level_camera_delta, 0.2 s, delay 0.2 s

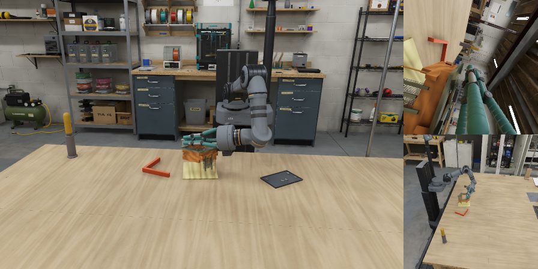R -59 434 1160, -95 17 27, -31 -51 -80, 9. Base. Camera 595, 0 33 94, 100 0 0

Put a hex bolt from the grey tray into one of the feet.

R500503500500500500496 B500500500
